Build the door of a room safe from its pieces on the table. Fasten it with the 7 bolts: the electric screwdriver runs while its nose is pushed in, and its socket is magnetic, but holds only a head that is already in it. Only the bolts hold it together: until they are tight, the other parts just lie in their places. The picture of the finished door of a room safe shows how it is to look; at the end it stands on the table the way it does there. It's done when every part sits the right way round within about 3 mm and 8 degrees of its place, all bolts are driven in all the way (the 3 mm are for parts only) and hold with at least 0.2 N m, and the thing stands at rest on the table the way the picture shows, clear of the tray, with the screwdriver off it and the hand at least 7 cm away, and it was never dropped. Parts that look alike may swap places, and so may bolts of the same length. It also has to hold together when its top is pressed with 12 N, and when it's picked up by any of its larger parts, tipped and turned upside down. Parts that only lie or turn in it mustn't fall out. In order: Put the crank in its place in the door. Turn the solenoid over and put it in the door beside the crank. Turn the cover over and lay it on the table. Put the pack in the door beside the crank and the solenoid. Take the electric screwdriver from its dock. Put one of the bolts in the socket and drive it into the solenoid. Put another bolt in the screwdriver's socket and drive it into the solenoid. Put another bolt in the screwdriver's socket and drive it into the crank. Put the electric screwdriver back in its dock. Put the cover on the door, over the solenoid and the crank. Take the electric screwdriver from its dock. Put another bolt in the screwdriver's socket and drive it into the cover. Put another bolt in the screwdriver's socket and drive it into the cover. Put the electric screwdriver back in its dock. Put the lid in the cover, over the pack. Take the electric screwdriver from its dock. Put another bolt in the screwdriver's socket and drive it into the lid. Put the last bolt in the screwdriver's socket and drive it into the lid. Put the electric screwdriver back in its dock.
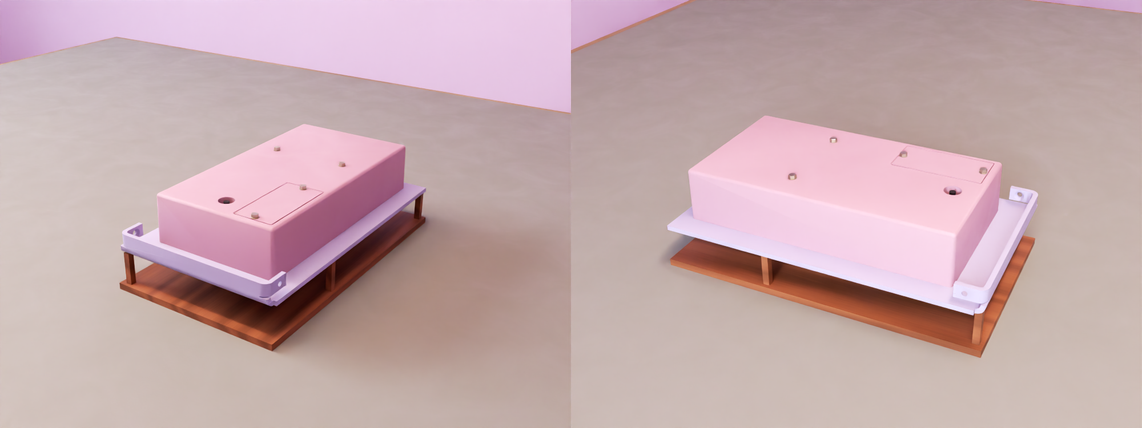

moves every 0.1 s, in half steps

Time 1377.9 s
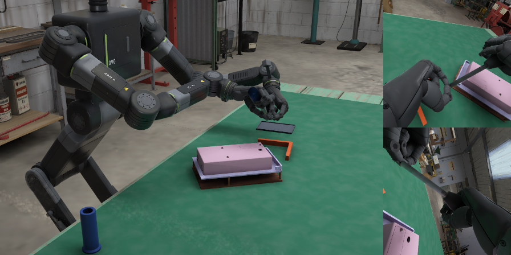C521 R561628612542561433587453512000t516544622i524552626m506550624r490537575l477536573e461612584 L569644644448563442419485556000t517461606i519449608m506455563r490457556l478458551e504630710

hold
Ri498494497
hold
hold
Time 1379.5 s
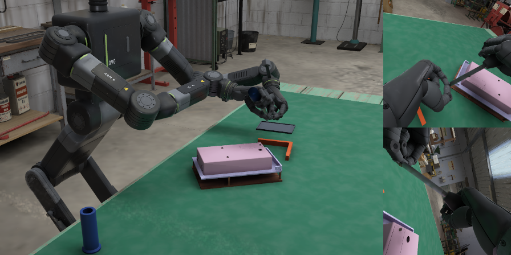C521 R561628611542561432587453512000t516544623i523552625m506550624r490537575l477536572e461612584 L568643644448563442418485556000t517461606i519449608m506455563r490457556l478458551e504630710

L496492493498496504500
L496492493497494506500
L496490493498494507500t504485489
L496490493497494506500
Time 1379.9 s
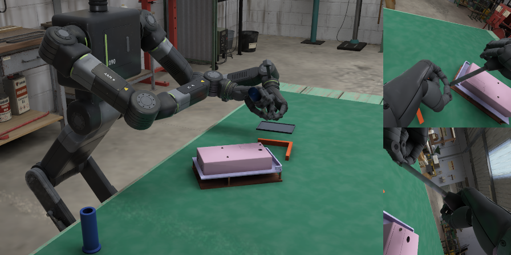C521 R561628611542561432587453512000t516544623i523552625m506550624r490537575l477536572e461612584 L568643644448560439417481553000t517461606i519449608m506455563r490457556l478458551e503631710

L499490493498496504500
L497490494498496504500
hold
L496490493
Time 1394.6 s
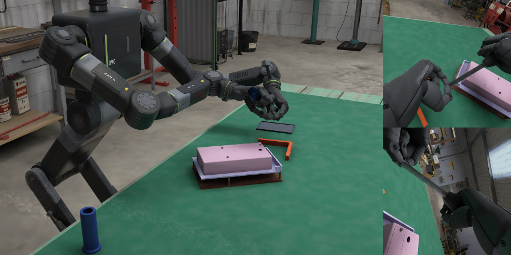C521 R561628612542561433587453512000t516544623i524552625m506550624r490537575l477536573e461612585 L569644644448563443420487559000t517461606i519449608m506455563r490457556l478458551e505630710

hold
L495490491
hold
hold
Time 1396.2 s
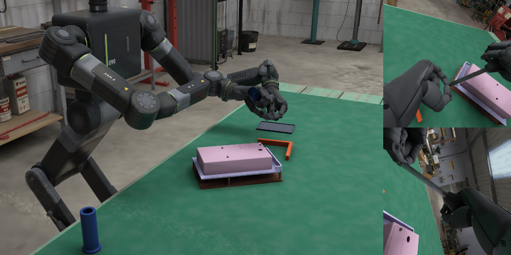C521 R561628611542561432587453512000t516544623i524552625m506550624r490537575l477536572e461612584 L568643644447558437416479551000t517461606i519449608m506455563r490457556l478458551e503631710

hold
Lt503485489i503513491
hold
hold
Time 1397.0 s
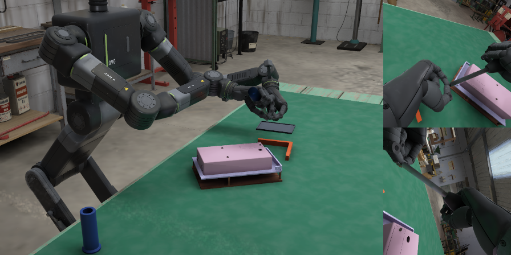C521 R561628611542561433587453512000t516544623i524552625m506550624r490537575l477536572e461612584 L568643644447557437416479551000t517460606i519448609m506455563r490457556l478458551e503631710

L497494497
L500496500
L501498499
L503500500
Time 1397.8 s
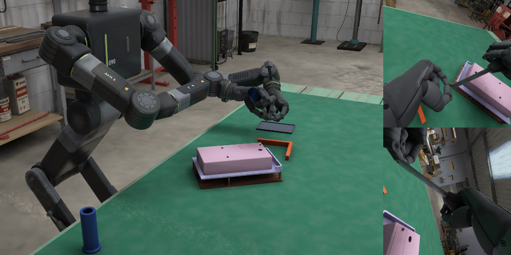C521 R561629612542560432588453512000t516544623i523552625m506550624r490537575l477536573e461612585 L570645645448560439418482554000t517460606i519449609m506455563r490457556l478458551e504630710

L503502503502514484500
L500500503500510489500
L499498501
Lt503485490
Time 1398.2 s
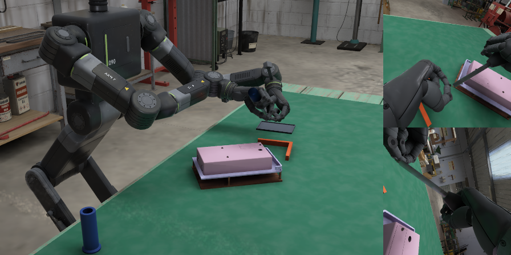C521 R561629612541560432588454512000t516544623i523552625m506550624r490537575l477536573e461612585 L571645646448563442420487559000t517460606i519449609m506455563r490457556l478458551e505629710

L499494501
hold
hold
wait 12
Lt504485490
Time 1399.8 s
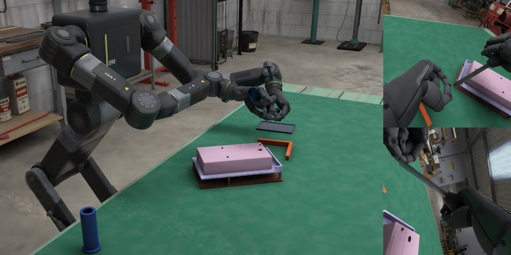C521 R561629612541560432588454512000t516544623i523552625m506550624r490537575l477536573e461612585 L571645646448563442420487558000t517460606i519449609m506455563r490457556l478458551e505629710

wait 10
Li503513490
hold
hold
hold
L494498497
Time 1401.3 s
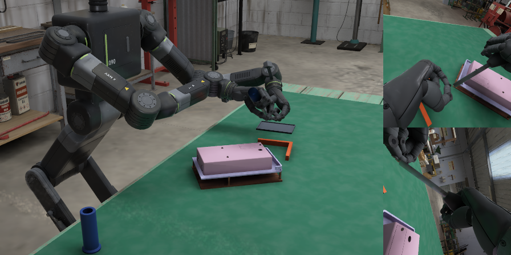C521 R561629612541560432588454512000t516544623i523552625m506550624r490537575l477536573e461612585 L571645646448563442420487558000t518460606i519449609m506455563r490457556l478458551e505629710

L492496497
L490494496
L490492496
L493494496t504486490
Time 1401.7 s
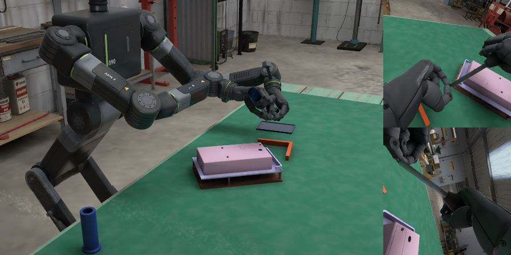C521 R561629612541560432588454512000t516544623i523552625m506550624r490537575l477536573e461612585 L569645645448563442420487558000t518460606i519449609m506455563r490457556l478458551e505629710

L493494496
hold
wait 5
L497496497
L499496496
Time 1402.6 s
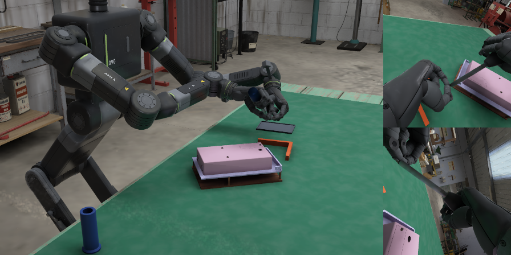C521 R561628612542560432588453512000t516544623i523552625m506550624r490537575l477536573e461612585 L569644645448563442420487558000t518461606i519449608m506455563r490457556l478458551e505630710

L500496494
hold
L499496496
hold
hold
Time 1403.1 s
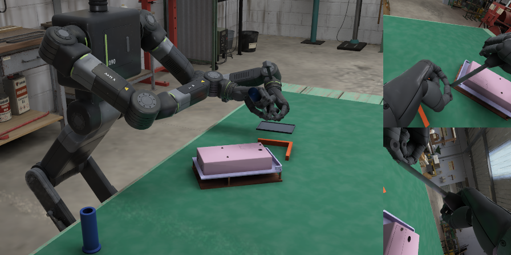C521 R561628612542560432588453512000t516544623i523552625m506550624r490537575l477536573e461612585 L570645645448563442420487558000t518461606i519449608m506455563r490457556l478458551e505629710

L496498498
hold
hold
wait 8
L497496500t504486491
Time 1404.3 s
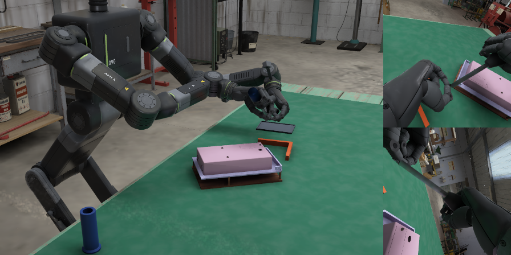C521 R561629612542560432588453512000t516544623i523552625m506550624r490537575l477536573e461612585 L570645645448563442420487558000t518461606i519449608m506455563r490457556l478458551e505629710

hold
hold
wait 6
L494498500
hold
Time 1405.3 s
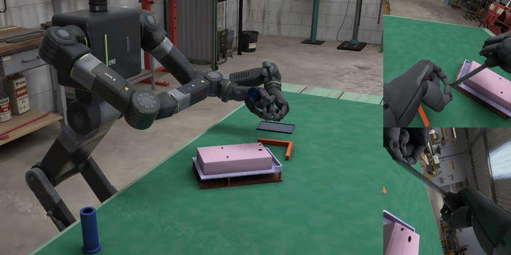C521 R561629612542560432588453512000t516544623i523552625m506550624r490537575l477536573e461612585 L569645645448563442420487558000t518461606i519449608m506455563r490457556l478458551e505629710

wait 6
L499496499
hold
hold
L497496500
hold
hold
hold
hold
L496496498
L496494498
hold
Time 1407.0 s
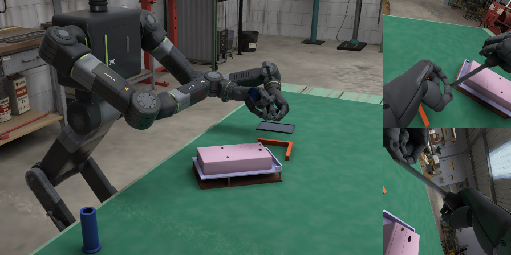C521 R561629612542560432588453512000t516544623i523552625m506550624r490537575l477536573e461612585 L569645645448563442420487558000t519461606i519449608m506455563r490457556l478458551e505629710

L497494497
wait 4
L494494497
L494492497
L494490494
L493490493
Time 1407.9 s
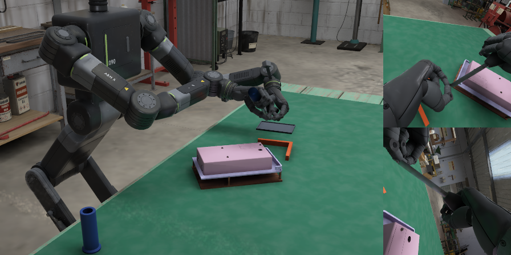C521 R561628612542561432588453512000t516544623i523552625m506550624r490537575l477536573e461612585 L569644645448563442420487558000t519461606i519449608m506455563r490457556l478458551e505629710

L492490491
L492490491
L492488491
hold
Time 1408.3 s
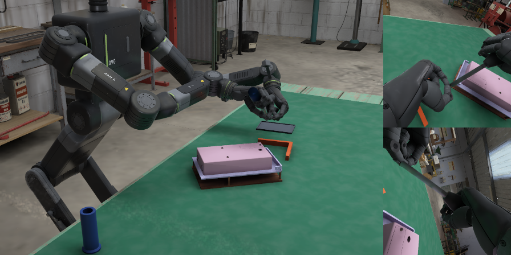C521 R561628612542561433587453512000t516544623i523552625m506550624r490537575l477536573e461612584 L569644644448563442420487558000t518461606i519449608m506455563r490457556l478458551e505630710

hold
hold
hold
hold
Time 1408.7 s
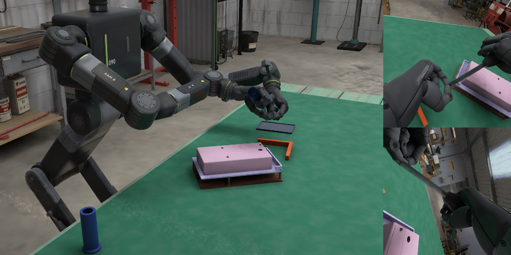C521 R561628611542561432588453512000t516544623i523552625m506550624r490537575l477536573e461612584 L569643644448563442420487558000t518461606i519449608m506455563r490457556l478458551e504630710

hold
L495490491
hold
L493488490
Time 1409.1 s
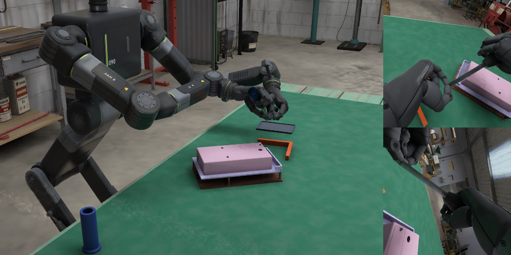C521 R561628611542561432588453512000t516544623i523552625m506550624r490537575l477536573e461612584 L569643644448563443420487558000t518461606i519449608m506455563r490457556l478458551e504630710

hold
L493490490
hold
hold
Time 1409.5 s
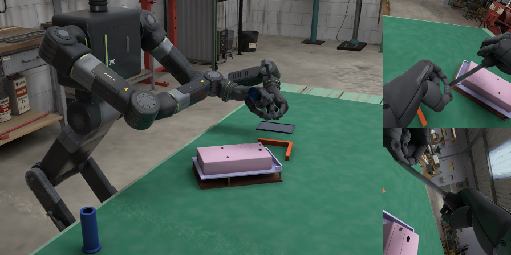C521 R561628611542561432588453512000t516544623i523552625m506550624r490537575l477536572e461612584 L568643644448563443420487558000t518461606i519449608m506455563r490457556l478458551e504630710

hold
hold
hold
L495492491499500501500
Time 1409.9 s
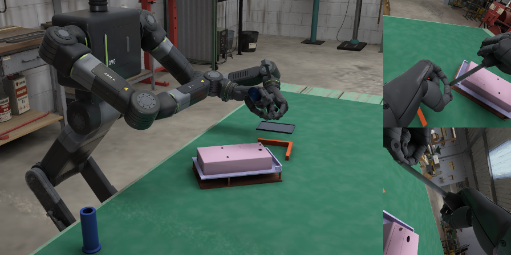C521 R561628611542561432588453512000t516544623i523552625m506550624r490537575l477536572e461612584 L568643644448563443420487558000t518461606i519449608m506455563r490457556l478458551e504630710

L494492494498496504500
L494492494498492507500
L494492494500492508500
L493492493500492508500
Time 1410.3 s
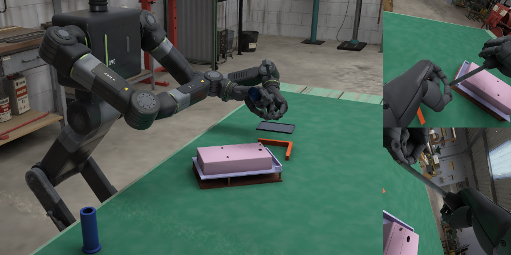C521 R561628611542561432588453512000t516544623i523552625m506550624r490537575l477536573e461612584 L568643644448561440418483555000t518461606i519449608m506455563r490457556l478458551e504630710

L493492493500492508500
L493496493498494507500
L494494494498496504500
L494494494500496503500
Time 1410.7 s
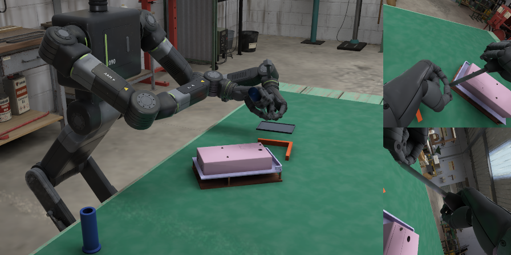C521 R561628611542561432588453512000t516544623i523552625m506550624r490537575l477536573e461612584 L568643644447558438417479551000t518460606i519449608m506455563r490457556l478458551e503631710

hold
hold
hold
hold
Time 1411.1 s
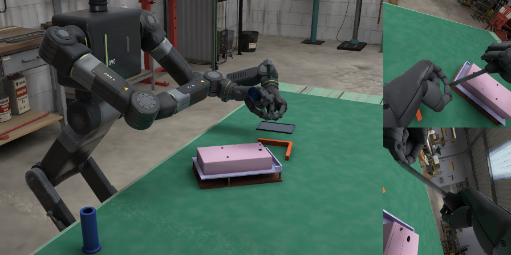C521 R561628611542561432588453512000t516544623i523552625m506550624r490537575l477536573e461612584 L568643644448558437416478550000t518461606i519449608m506455563r490457556l478458551e503631710

hold
hold
hold
hold
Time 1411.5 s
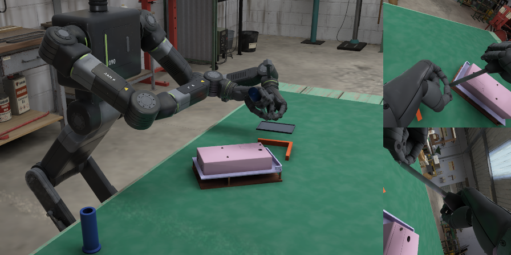C521 R561628611542561432588453512000t516544623i523552625m506550624r490537575l477536573e461612584 L568643644448558437416478550000t518461606i519449608m506455563r490457556l478458551e503631710

L496496496
L497496497t503490494i502510494
L499498499t501497498i501503498
Lt500501500i500499500
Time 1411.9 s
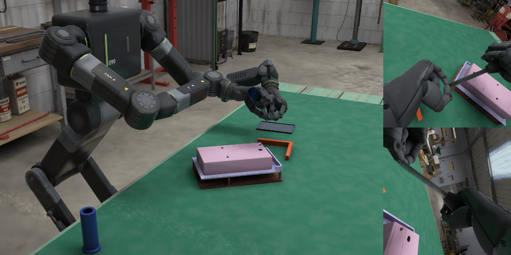C521 R561628612542560432588453512000t516544623i523552625m506550624r490537575l477536573e461612584 L568643644448558437416478550000t518461606i519449608m506455563r490457556l478458551e503631710

Lt500502500
Lt500503500i499498500
Lt500503500i499497500
Lt500506500i499491500m500500502r500501502l500501501
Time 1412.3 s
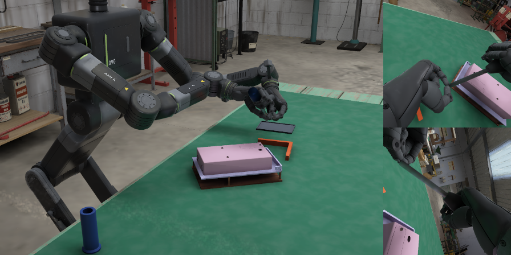C521 R561628612542560432588453512000t516544623i523552625m506550624r490537575l477536573e461612585 L568644645448558437416478550000t516463606i519447608m506455563r490457556l478458551e503631710

Lt501506501m500500504r500502503l501502503
L497496497t502506501i499495500m500500506r500503505l501503504
Lt502503501i500499500m500500506r500501506l501501505
Lt501499500m500500506r500500504
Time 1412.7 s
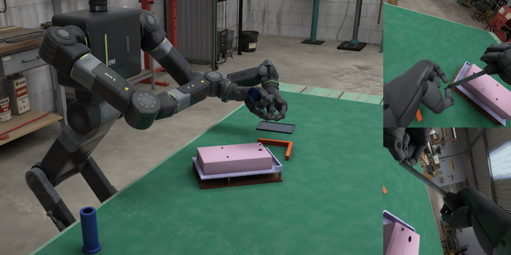C521 R561629612542560432588454512000t516544623i523552625m506550624r490537575l477536573e461612585 L568643644448558437416479550007t517470606i518439608m506456569r490460561l479461555e503631710

Lt500496500i500501500m500499503r500499503l500500503
Lm500500502r500500502
Lm500500502r500500502l500500502
Lm500501502
Lr500501501l500500501
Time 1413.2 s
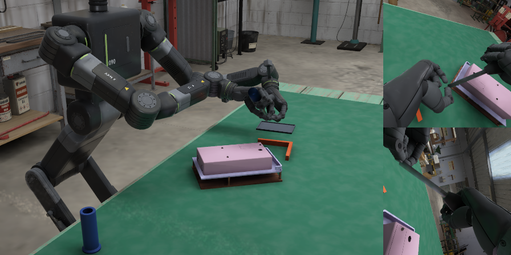C521 R561629612541560431588454512000t516544623i523552625m506550624r490537575l477536573e461612585 L568643644448558437416479550003t518466607i518440608m507456573r490459565l479461559e503631710

hold
Lm500500501
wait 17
Lt501499499
hold
hold
hold
hold
hold
Lt499500500
hold
hold
hold
hold
hold
hold
Lt500504501i499497500
Li500497500
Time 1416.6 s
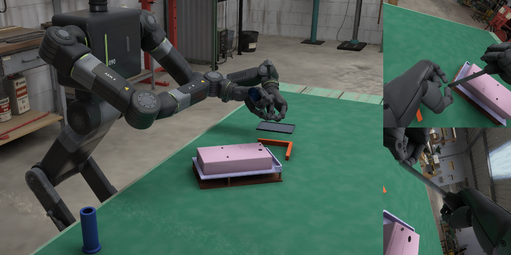C521 R561629612541560431588454512000t516544623i523552625m506550624r490537575l477536573e461612585 L568643644448558437416479550003t517466606i518440608m507456574r490460566l479461559e503631710

hold
Li500499500
L496496501
hold
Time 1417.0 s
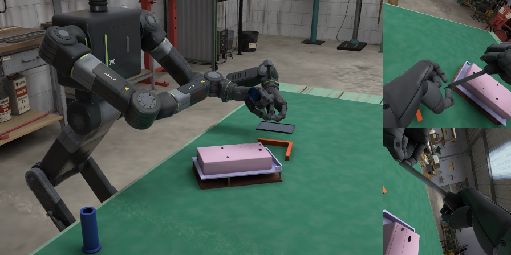C521 R561629612541560432588454512000t516544623i523552625m506550624r490537575l477536573e461612585 L568643644448558437416479550008t517470607i518437608m507456574r490460566l479461559e503631710

hold
L494498500
hold
hold
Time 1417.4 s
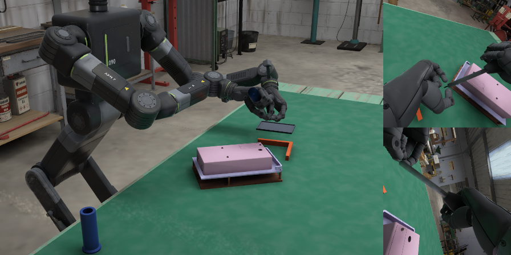C521 R561629612541560432588454512000t516544623i523552625m506550624r490537575l477536573e461612585 L568643644448558437416479550008t517470607i518437608m507456574r490460566l479461559e502631711

hold
hold
hold
hold
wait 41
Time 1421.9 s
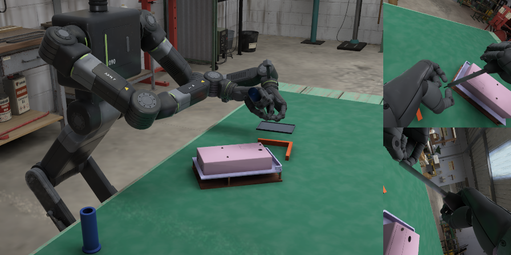C521 R561629612541560432588454512000t516544623i523552625m506550624r490537575l477536573e461612585 L568643644448558437416479550008t517470607i518437608m507456574r490460566l479461559e502631711

hold
hold
hold
hold
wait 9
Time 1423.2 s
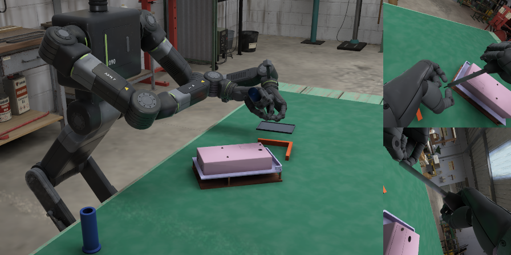C521 R561629612541560432588454512000t516544623i523552625m506550624r490537575l477536573e461612585 L568643644448558437416479550008t517470607i518437608m507456574r490460566l479461559e502631711

hold
hold
hold
hold
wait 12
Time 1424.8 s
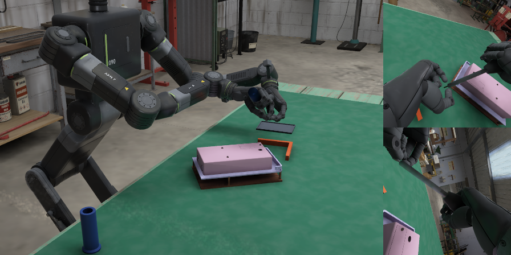C521 R561629612541560432588454512000t516544623i523552625m506550624r490537575l477536573e461612585 L568643644448558437416479550008t517470607i518437608m507456574r490460566l479461559e502631711

hold
R494492494e502490493 L501496504
R490484487 L505494511
R482472478490500507500e511464468 L511488520
R475466471476498518500e518448461 L514482523
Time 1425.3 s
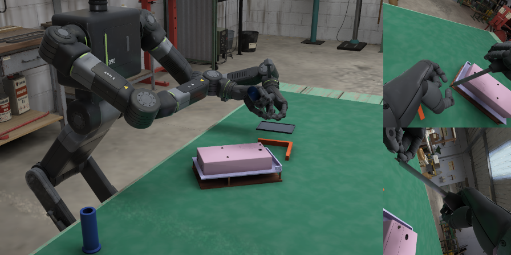C521 R560627610541559430588455513000t516544623i523552625m506550624r490537575l477536573e461609582 L569643646448558437416479550008t517470607i518437608m507456574r490460566l479461559e503630711

R471456467458498526500 L510466516
R467454462448498533500 L503452506
R461452465443498538500e515448478 L496452498
R458454465441498540500 L494462494
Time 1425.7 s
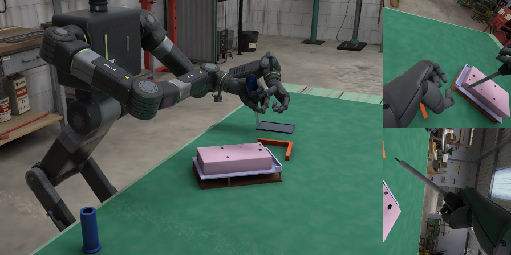C521 R554619602532540414594480526000t516544623i523552625m506550624r490537575l477536573e464599575 L571636648448558437416479550008t517470607i518437608m507456574r490460566l479461559e506628712

R457460469445498536500 L494478494
R457470469454498530500
R465490475467498523500
R476514481478500515500
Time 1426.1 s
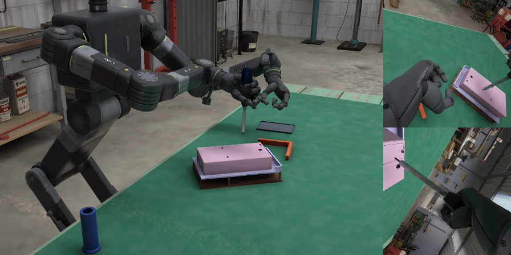C521 R546613596528517405595509530000t516544623i523552625m506550624r490537575l477536573e465592571 L570633648448558437416479550008t517470607i518437608m507456574r490460566l479461559e507627712

R487528490489500508500e499504499
R493530496
R497520500t500506498
hold
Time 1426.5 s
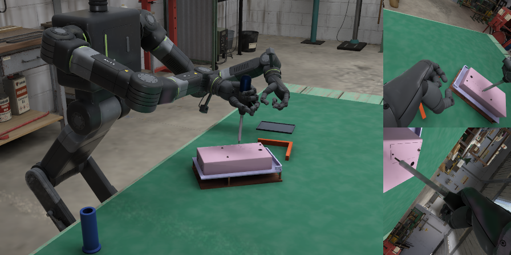C521 R544618595528512405595514529000t516544623i523552625m506550624r490537575l477536573e464594571 L570633648448558437416479550008t517470607i518437608m507456574r490460566l479461559e507628712

hold
R497496500503500500500
Rt501506498
hold
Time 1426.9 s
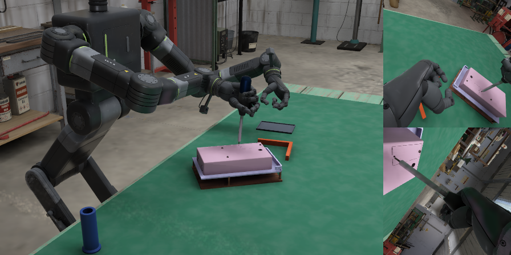C521 R545619595527512405595514529000t516544623i523552625m506550624r490537575l477536573e464594571 L570633648448558437416479550008t517470607i518437608m507456574r490460566l479461559e507628712

hold
hold
hold
hold
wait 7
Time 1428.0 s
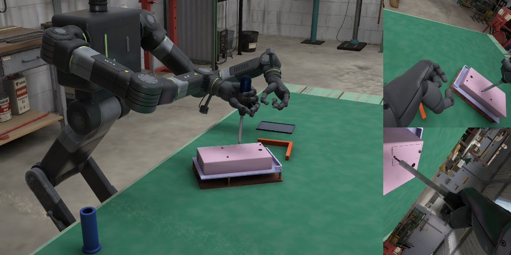C521 R545619595527513405595514529000t516544623i523552625m506550624r490537575l477536573e464594571 L570633648448558437416479550008t517470607i518437608m507456574r490460566l479461559e507628712

hold
hold
hold
hold
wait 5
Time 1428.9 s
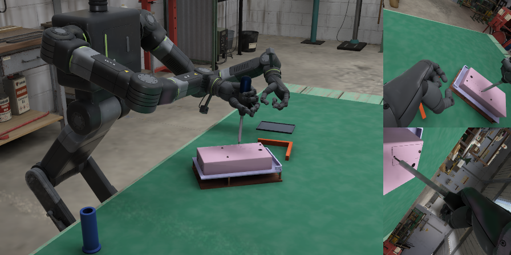C521 R545619595527512405595514529000t516544623i523552625m506550624r490537575l477536573e464594571 L570633648448558437416479550008t517470607i518437608m507456574r490460566l479461559e507628712

hold
hold
hold
hold
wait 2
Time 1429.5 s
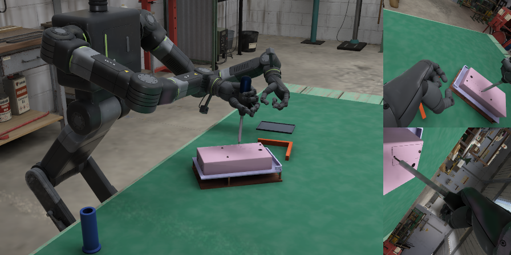C521 R545619595527512405595514529000t516544623i523552625m506550624r490537575l477536573e464594571 L570633648448558437416479550008t517470607i518437608m507456574r490460566l479461559e507628712

hold
hold
hold
hold
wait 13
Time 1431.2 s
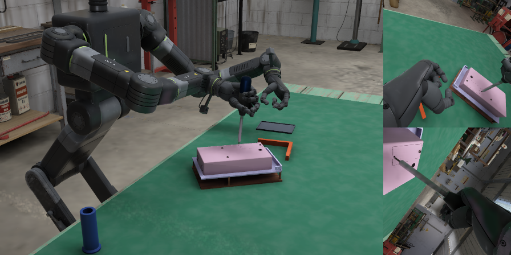C521 R545619595527513405595514529000t516544623i523552625m506550624r490537575l477536573e464594571 L570633648448558437416479550008t517470607i518437608m507456574r490460566l479461559e507628712

hold
hold
hold
hold
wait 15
